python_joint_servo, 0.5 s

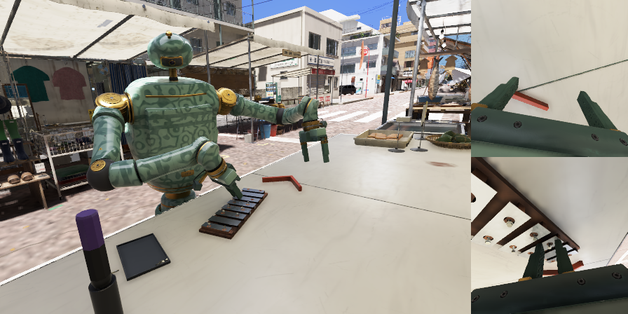R joints 67 20 -70 102 94 -83 1, 451 57 35, -4 55 -84, -100 -9 0, 20. L joints 49 67 -29 109 107 -114 -35, 504 412 103, 21 0 -98, 96 -18 20, 105. Torso joints 224. Base. Camera 1112 -370 374, -81 53 -25, 56 83 -5
right.servo_j([1.166, 0.347, -1.228, 1.779, 1.641, -1.455, 0.012])
right.gripper.move(0.020)
left.servo_j([0.848, 1.174, -0.506, 1.896, 1.860, -1.984, -0.603])
left.gripper.move(0.105)
torso.move(0.224)
base.move(0.000, 0.000, 0.000)

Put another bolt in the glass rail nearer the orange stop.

right.servo_j([1.184, 0.350, -1.229, 1.788, 1.659, -1.470, 0.030])
right.gripper.move(0.013)
